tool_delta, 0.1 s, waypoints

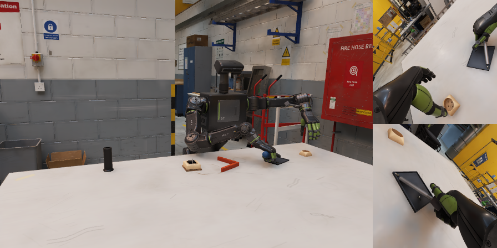R 426 470 1327, 8 99 -12, 92 -12 -38, 0, tips 65 96 79, 21 37 83, 6 30 71, -11 28 67, -27 40 74. L 675 348 1483, 1 100 0, -9 0 100, 85, tips 15 3 125, 21 -97 125, 4 -97 125, -12 -98 122, -28 -97 106. Base. Camera 468, 0 19 98, 100 -1 0

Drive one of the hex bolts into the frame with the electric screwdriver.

R502499501501499500500t499500501i500500496m500501494r499502496l500500497 L500500500500500501501t500500500i500500500m500500500r500500500l500498499 B500500500
